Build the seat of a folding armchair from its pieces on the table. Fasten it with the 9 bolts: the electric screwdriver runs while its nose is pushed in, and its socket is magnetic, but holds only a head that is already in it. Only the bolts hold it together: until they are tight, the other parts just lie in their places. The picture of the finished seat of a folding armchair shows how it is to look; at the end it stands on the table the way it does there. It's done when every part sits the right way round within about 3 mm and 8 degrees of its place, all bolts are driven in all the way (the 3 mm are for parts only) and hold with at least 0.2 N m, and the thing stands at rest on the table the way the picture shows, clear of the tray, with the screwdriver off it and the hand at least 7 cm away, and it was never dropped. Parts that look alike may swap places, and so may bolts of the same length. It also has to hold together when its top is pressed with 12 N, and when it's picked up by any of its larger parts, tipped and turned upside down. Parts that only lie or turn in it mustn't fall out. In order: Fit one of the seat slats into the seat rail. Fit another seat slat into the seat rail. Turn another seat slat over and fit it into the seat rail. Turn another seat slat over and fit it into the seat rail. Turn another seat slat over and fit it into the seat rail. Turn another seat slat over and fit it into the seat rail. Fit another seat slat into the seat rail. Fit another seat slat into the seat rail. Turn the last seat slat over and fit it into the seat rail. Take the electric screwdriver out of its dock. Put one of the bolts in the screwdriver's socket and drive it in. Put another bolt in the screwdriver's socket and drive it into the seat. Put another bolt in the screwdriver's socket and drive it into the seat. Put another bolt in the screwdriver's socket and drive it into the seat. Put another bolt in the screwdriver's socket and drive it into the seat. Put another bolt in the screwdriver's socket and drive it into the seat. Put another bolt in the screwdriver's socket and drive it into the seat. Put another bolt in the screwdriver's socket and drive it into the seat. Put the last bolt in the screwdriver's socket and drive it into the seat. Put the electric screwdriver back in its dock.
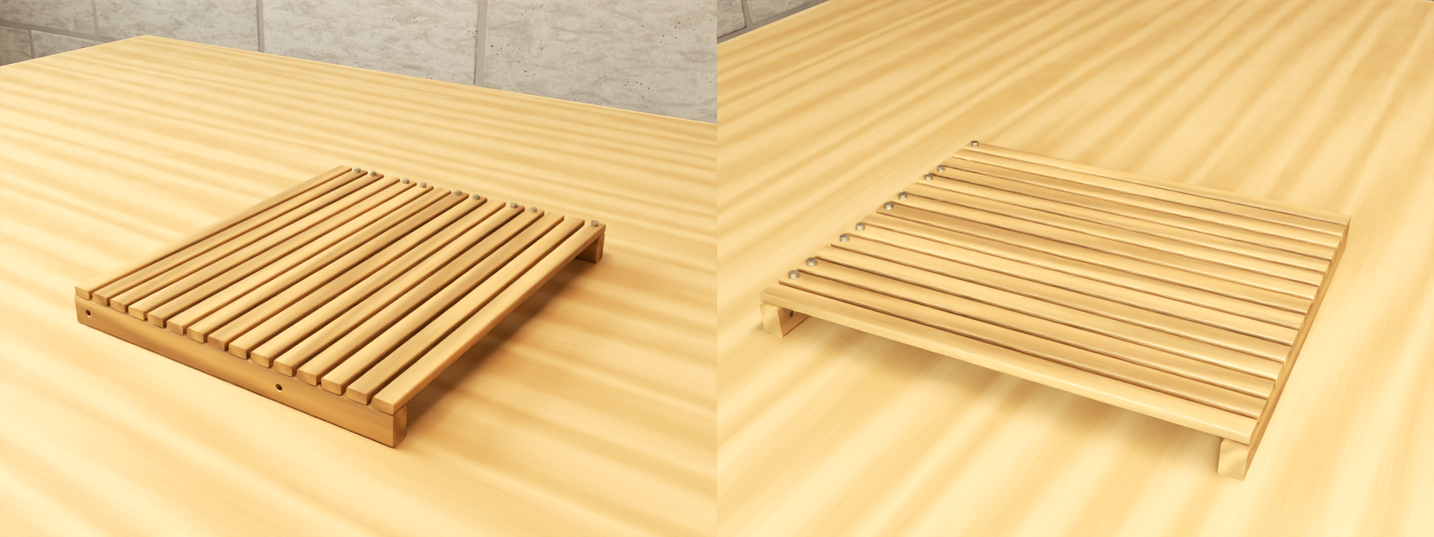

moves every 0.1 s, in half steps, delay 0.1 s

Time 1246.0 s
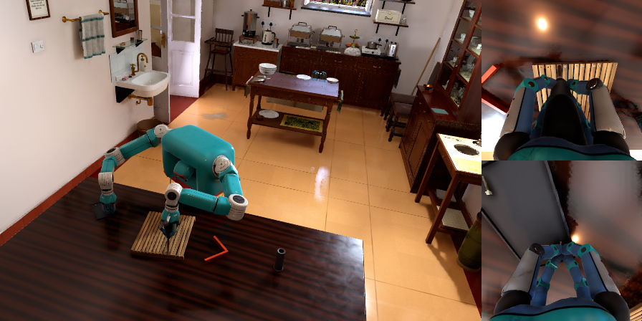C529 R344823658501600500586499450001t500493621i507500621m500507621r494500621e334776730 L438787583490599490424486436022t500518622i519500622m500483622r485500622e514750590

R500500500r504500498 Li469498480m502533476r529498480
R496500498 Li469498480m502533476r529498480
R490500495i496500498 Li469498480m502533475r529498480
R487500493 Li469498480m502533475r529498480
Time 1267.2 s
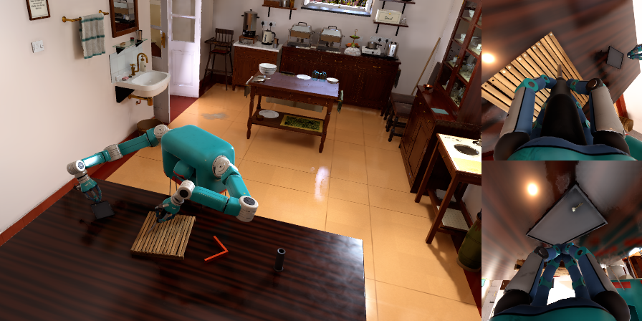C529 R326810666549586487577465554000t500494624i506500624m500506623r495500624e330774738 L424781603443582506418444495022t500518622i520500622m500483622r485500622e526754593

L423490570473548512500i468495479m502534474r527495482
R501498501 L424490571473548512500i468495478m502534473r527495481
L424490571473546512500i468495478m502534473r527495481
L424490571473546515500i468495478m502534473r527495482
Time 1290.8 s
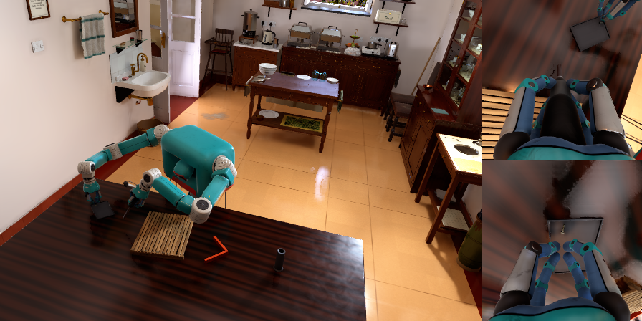C529 R321814668508600497596492474012t500488623i512500623m500512623r488500623e329773740 L388784630452587513427452549022t500518622i520500622m500483622r485500622e475761594

R503494503503516509500 L577488436513454476500t501481489i467494477m506532476r523494485
L577490436511454476500t501481489i467494477m506532476r523494485
R501498501500502500500 L580490436509454478500t501481489i467494477m506533476r523494485
L580488436508454479500t501481489i467494477m506533476r523494485
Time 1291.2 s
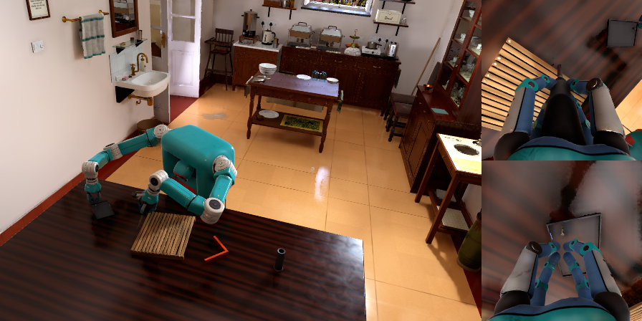C529 R321814669500600499592500460012t500488623i512500623m500512623r488500623e329773740 L403783618462592509410461520022t500518622i520500622m500483622r485500622e489757590

L580486436508452479500t501481489i467494477m506532476r523494485
L577484436505452479500t501481489i468494477m506532476r523494485
L577484436503452480500t501481489i468494477m506532476r523494485
L577488436502452482500t501481489i467494477m506533476r523494485
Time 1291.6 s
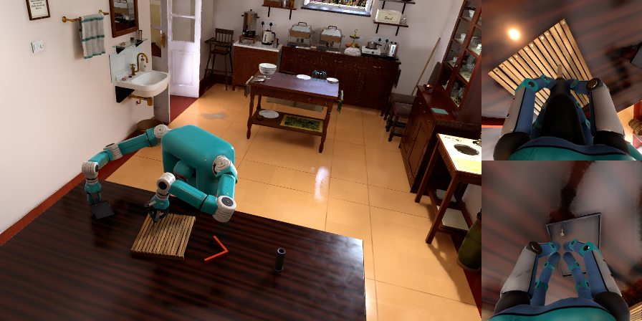C529 R321814669501600499591499459012t500488623i512500623m500512623r488500623e329773740 L422781601477597503404478480022t500518622i520500622m500483622r485500622e502752589

L577490436501452480500t501481489i467494477m506533475r523494485
L575490437499452482500t501481489i467494477m506533475r523494485
L562490449498460486500t501481489i468494477m506532476r523494485
L546492465496472490500t501481489i468494477m506532476r523494485
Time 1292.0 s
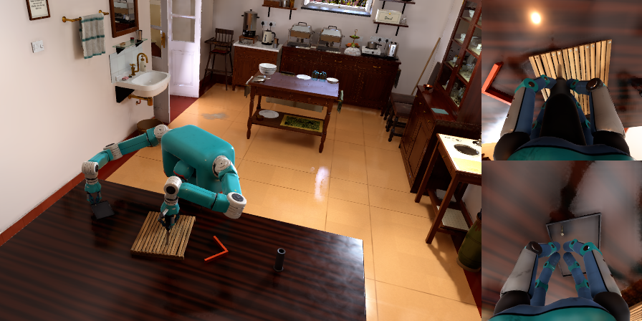C529 R321814669501600499591499459012t500488623i512500623m500512623r488500623e329773740 L439779587491600498416491447022t500518622i520500622m500483622r485500622e513747590

L525492479497484494500t501481489i467494477m506533475r523494485
L510494493t501481489i467494477m506533475r523494485
Lt501481489i467494477m506533476r523494486
Lt501481489i468494477m507532476r523494485
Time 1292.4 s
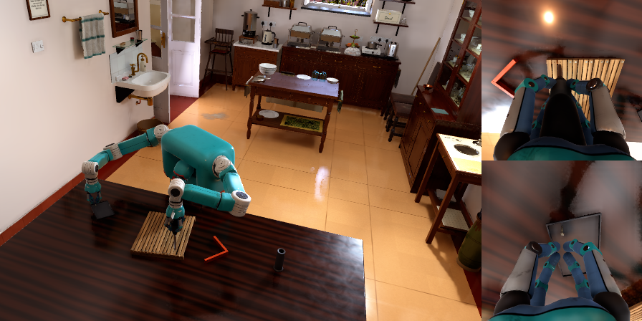C529 R321814669501600499591499459012t500488623i512500623m500512623r488500623e329773740 L445779582496600496424494435022t500518622i520500622m500483622r486500622e517745591

Lt501481489i468494477m507532476r523494485
Lt501481489i467494477m507532476r523494486
Lt501481489i467494477m507532476r522494486
Lt501481489i467494477m507532476r522494486
Lt501481489i467494477m507532476r522494486
Lt501481489i467494477m507532476r522494486
Lt501481489i467494477m507532476r522494486
Lt501481489i467494477m507532476r522494486
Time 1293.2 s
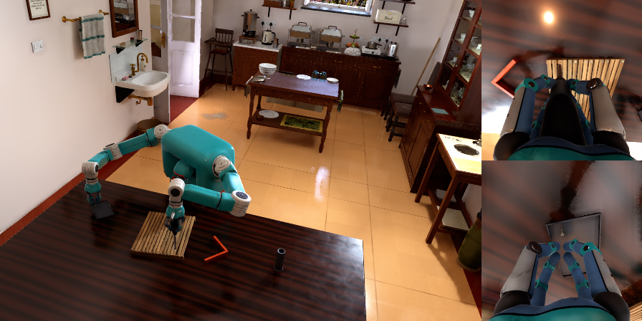C529 R321814669501600499591499459012t500488623i512500623m500512623r488500623e329773740 L445779582496600496424494436022t500518622i520500622m500483622r485500622e517745591

Lt501481489i467495477m507532476r522494486
Lt501481489i467495477m507532476r522494486
Lt501481489i467495477m507532476r522494486
Lt501481489i467495477m507532476r522494486
Lt501481489i467495477m507532476r522494486
Lt502481489i467495477m507532476r522494486
Lt502481489i467495477m507532476r522494486
Lt502481489i467495477m507532476r522494486
Lt502481489i467495477m507532476r522494486
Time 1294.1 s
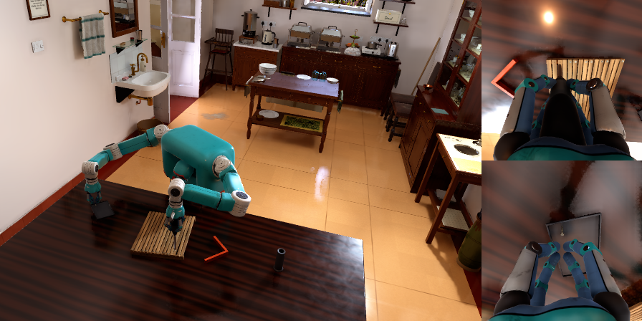C529 R321814669501600499591499459012t500488623i512500623m500512623r488500623e329773740 L445779582496600496424494436022t500518622i520500622m500483622r485500622e517745591

Lt502481489i467495477m507532476r522494486
Lt502481489i467495477m507532476r522494486
Lt502481489i467495477m507532476r522494486
Lt502481489i467495477m507532476r522494486
Lt502481489i467495477m507532476r522494486
Lt502481489i467495477m507532476r522494486
Lt502481489i467495477m507532476r522494486
Lt502481489i467495477m507532476r522494486
Lt502481489i467495477m507532476r522494486
Lt502481489i467495477m507532476r522494486
Lt502481489i467495477m507532476r522494486
L499498499t502481489i467495477m507532476r522494486
L496504493t502481489i467495477m507532476r522494486
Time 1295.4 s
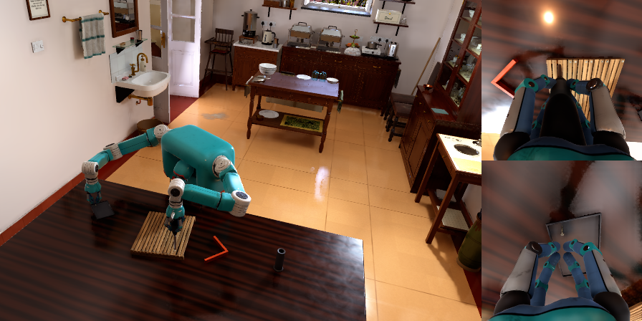C529 R321814669501600499591499459012t500488623i512500623m500512623r488500623e329773740 L445779582496600496424494436022t500518622i520500622m500483622r485500622e517745591

L495508491t502481489i467495477m507532476r522494486
L499508496t502481489i467495477m507532476r522494486
L501504501t502481489i467495477m507532476r522494486
R501496501 L501502504t502481489i467495477m507532476r522494486
